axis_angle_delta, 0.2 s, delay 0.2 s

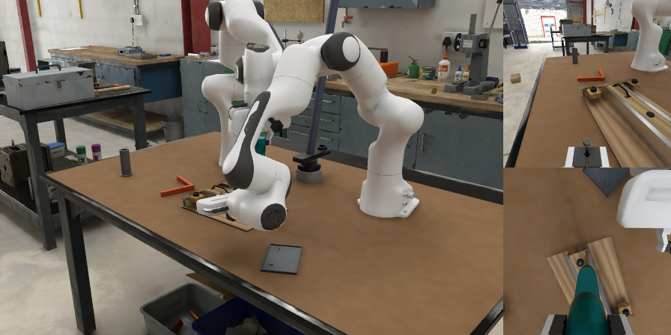R 415 135 269, 1 3 -100, 97 -26 0, 34. L 573 134 136, -27 -95 -17, -96 27 -1, 2. Camera 1456 1134 686, -67 -67 -33, -70 71 -1

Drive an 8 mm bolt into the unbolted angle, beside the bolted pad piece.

right position: 0.0 0.0 0.1; gripper: 0.0
left position: -0.2 -1.4 -0.2; rotation: -0.63 0.58 0.52 1.3; gripper: 0.0
